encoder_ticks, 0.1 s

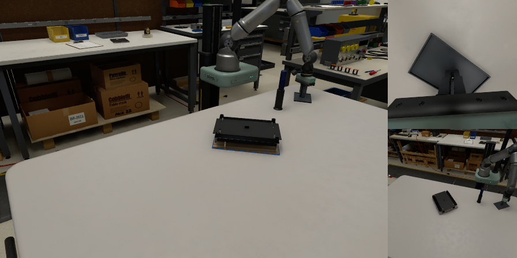R joints -44 42 -13 114 19 26 -60, 428 254 15, 0 0 -100, -97 23 0, 6. Torso joints 496. Base. Camera 1293 -1176 576, -72 53 -46, 59 81 1
1550,2523,1903,3345,2269,2345,1366,6,496,0,0,2048

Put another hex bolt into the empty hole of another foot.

1547,2508,1897,3350,2264,2356,1372,0,496,0,0,2048
